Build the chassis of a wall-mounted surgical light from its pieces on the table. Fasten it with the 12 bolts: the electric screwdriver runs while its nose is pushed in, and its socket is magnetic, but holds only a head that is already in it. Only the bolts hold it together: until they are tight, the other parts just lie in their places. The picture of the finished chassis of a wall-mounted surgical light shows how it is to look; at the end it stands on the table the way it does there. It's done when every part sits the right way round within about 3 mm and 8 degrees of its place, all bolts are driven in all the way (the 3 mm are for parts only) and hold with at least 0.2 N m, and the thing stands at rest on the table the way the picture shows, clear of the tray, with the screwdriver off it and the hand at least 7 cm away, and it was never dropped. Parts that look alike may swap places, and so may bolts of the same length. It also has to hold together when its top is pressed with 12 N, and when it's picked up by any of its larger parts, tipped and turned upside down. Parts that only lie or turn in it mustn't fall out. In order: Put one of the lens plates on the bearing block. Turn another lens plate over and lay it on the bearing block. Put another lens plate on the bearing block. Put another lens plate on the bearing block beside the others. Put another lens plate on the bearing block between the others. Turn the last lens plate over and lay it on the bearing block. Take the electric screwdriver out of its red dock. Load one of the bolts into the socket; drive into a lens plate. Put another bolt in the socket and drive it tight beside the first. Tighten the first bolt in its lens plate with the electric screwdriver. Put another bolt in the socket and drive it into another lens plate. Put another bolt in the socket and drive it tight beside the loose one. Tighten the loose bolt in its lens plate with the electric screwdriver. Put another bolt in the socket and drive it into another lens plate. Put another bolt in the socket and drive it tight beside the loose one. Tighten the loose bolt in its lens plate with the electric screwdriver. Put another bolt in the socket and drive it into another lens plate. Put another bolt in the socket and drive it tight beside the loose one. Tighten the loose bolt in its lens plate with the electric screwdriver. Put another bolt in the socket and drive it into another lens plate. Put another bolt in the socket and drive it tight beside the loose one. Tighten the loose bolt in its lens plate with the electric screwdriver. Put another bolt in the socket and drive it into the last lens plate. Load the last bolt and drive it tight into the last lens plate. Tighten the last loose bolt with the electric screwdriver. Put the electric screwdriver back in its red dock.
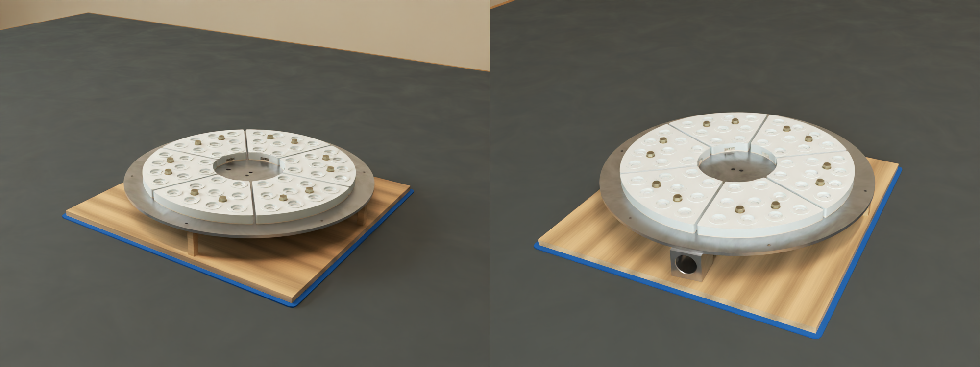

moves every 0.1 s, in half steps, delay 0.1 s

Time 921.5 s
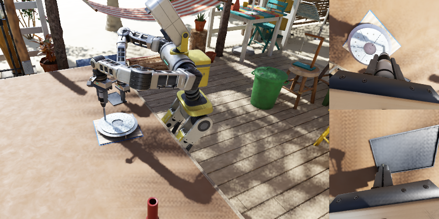C534 R440715600500600500437500578001e439627664 L426674533500600500418500557033e480616484

hold
hold
L500508500
hold
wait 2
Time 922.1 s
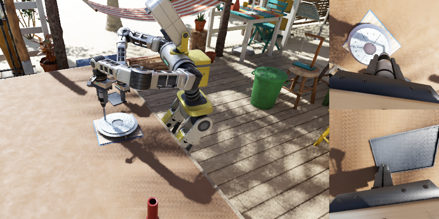C534 R440715600500600500437500578001e439627664 L426675533500600500418500557033e480616484

L500506500
L500502500
L500500500
L499500502
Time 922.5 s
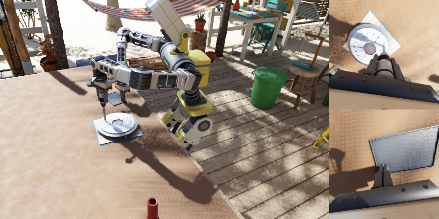C534 R440715600500600500437500578001e439627664 L426674533500600500418500557033e480615485

L499498502
hold
L500498500
hold
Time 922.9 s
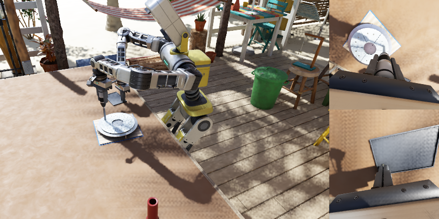C534 R440715600500600500437500578001e439627664 L426674533500600500418500557033e480615485

hold
hold
hold
hold
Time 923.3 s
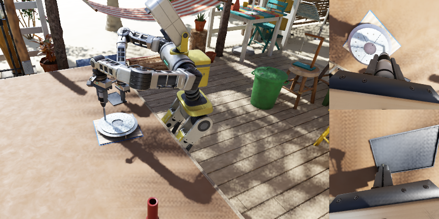C534 R440715600500600500437500578001e439627664 L426674533500600500418500557033e480615485

hold
hold
hold
hold
